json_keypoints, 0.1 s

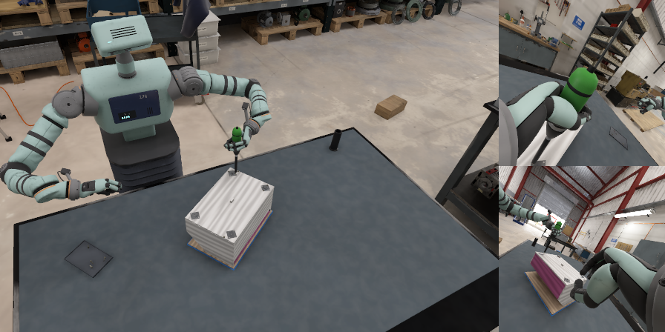R 466 -146 298, -10 62 -78, 39 74 54, 4, tips 15 28 90, 15 52 91, 6 37 62. L 417 262 327, -8 -96 -27, -100 7 5, 0, tips 12 -35 103, 17 -39 103, 4 -37 101. Base. Camera 1314 -112 1151, -64 34 -69, 42 90 5
{"right": {"points": [478.6, -220.2, 390.9, 461.8, -154.6, 291.2, 471.1, -136.8, 304.2], "thumb": [14.6, 27.6, 89.9], "index": [14.9, 51.5, 91.4], "middle": [5.7, 36.6, 61.6]}, "left": {"points": [427.2, 377.5, 359.2, 407.5, 262.9, 327.8, 427.4, 261.5, 326.8], "thumb": [12.5, -34.6, 102.5], "index": [17.5, -39.0, 103.4], "middle": [3.9, -37.4, 101.4]}, "base": [0.0, 0.0, 0.000]}

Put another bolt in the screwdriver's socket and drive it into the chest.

{"right": {"points": [478.4, -220.6, 390.9, 461.6, -154.9, 291.2, 471.0, -137.0, 304.3], "thumb": [14.7, 27.9, 89.9], "index": [14.8, 51.4, 91.3], "middle": [5.7, 36.6, 61.8]}, "left": {"points": [427.1, 377.5, 359.0, 407.4, 263.0, 327.1, 427.3, 261.6, 326.2], "thumb": [21.4, -54.8, 93.4], "index": [15.5, -20.8, 92.3], "middle": [4.0, -36.1, 100.7]}, "base": [0.0, -0.1, 0.000]}
